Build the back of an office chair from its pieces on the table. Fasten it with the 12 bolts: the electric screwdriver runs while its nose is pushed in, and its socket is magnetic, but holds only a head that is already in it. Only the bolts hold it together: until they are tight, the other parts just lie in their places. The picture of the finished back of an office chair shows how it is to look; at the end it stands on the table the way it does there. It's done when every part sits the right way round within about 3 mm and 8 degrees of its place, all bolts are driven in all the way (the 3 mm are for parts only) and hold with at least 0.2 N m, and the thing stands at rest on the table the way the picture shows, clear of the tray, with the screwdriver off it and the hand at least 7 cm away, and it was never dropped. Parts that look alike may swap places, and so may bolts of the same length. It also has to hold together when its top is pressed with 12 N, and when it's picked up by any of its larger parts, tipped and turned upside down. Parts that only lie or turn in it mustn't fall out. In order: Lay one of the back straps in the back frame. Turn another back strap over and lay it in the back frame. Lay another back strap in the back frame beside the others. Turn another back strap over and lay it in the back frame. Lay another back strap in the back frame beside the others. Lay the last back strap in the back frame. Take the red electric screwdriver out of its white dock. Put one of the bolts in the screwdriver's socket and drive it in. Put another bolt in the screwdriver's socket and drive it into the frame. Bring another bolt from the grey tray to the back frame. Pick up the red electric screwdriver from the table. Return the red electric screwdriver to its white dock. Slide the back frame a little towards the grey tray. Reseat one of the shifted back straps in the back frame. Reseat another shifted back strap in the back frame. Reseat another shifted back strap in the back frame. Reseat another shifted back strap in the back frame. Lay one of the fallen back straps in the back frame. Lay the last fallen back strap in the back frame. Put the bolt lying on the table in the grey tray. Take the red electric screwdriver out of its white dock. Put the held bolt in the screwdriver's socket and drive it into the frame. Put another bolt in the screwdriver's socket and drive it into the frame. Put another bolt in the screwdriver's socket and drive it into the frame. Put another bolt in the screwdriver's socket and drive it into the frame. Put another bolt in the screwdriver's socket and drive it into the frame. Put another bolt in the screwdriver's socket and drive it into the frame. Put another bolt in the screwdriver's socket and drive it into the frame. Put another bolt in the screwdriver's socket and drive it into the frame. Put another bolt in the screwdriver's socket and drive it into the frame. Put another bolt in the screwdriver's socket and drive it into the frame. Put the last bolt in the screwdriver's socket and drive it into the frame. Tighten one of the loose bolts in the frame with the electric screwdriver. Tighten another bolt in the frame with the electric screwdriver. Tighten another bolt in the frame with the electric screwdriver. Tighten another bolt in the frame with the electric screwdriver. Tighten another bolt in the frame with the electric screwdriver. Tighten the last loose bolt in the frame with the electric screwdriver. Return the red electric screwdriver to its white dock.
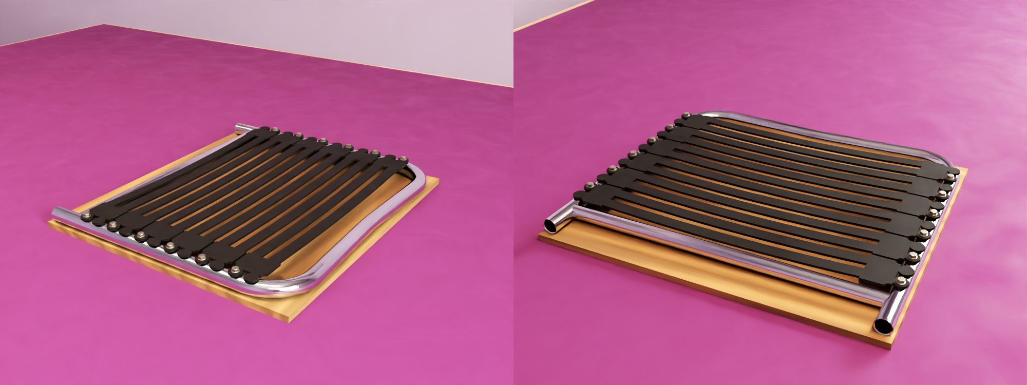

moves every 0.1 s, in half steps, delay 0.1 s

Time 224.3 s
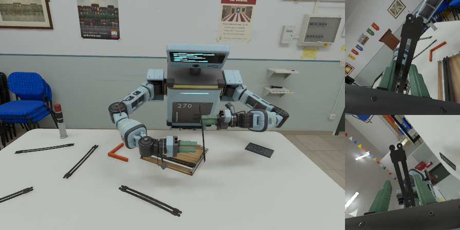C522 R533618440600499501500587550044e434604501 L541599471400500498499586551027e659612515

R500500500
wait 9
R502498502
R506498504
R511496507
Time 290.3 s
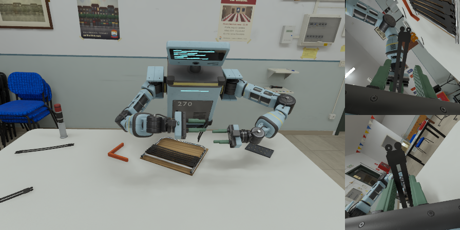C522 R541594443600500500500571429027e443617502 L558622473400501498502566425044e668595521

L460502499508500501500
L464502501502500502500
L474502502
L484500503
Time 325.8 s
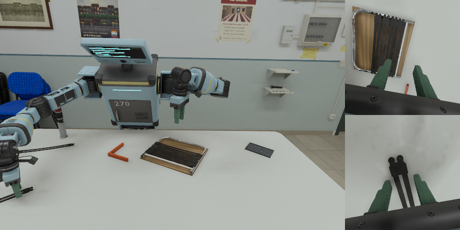C522 R344664415500600501561501421044e335595490 L514599468499600501454501411043e571571513

R500502498
hold
hold
hold
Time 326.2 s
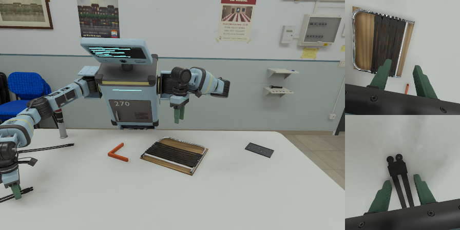C522 R343664414500600501561500421044e336596490 L514599468499600501454501411043e571571513

hold
R500500500500500500496
hold
R500500500500500500496
hold
R500500500500500500496
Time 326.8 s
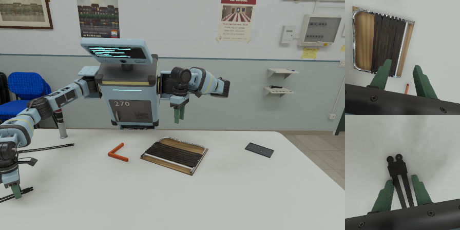C522 R343664414500600501561500421036e336596490 L514599468499600501454501411043e571571513

hold
R500500500500500500496
hold
R500500500500500500496
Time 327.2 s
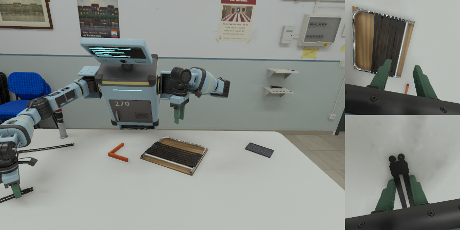C522 R343664414500600501561500421028e336596490 L514599468499600501454501411043e571571513

hold
R500500500500500500496
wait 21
R500498500500500500490
R500492502
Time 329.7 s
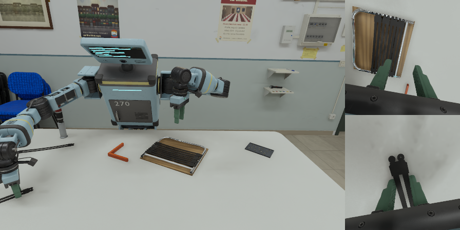C522 R343664414500600501561501421028e336596490 L514599468499600501454501411043e571571513

R498484502
R498470500
R502460500
R502456500
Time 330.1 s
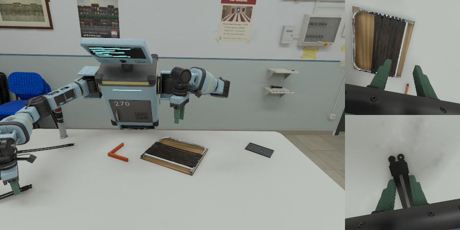C522 R343660414500600501561500421027e335594490 L514599468499600501454501411043e571571513

R502456500
R500466500
R500476500
hold
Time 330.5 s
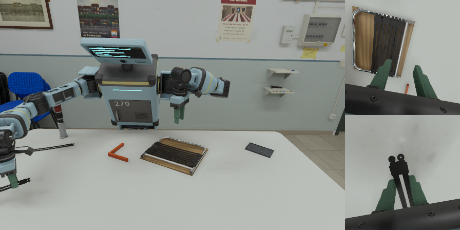C522 R343651415500600501561500421027e333590490 L514599468499600501454500411043e571571513

hold
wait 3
B499501500
B496506500
R502498500 B492512501
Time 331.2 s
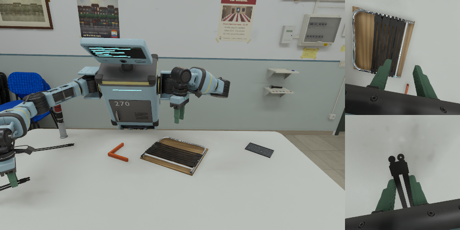C522 R344651415500600501561501421027e333589491 L514599468499600501454501411043e571571513

B488518502
B484523502
B482528502
B480531502
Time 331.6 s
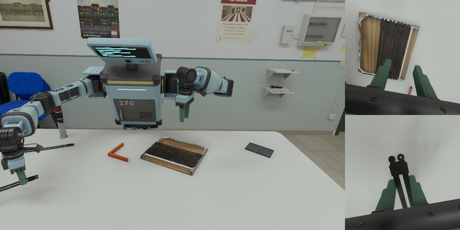C522 R352650419500600501561501421027e341589495 L522599473499600501455501411043e578571519

B478533503
B477534503
B477534503
B478533503
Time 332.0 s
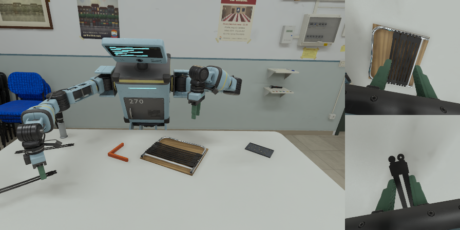C522 R368650428500600501562501421027e356589504 L537599484499600501455501411043e594571529

B479530502
B482527502
B485523502
B488518502
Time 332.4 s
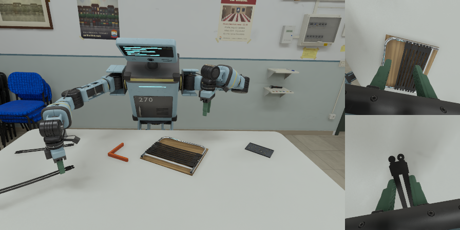C522 R383650437500600501562501422027e370589512 L552599494499600501456500410043e608571540

B492512501
B496506500
hold
hold
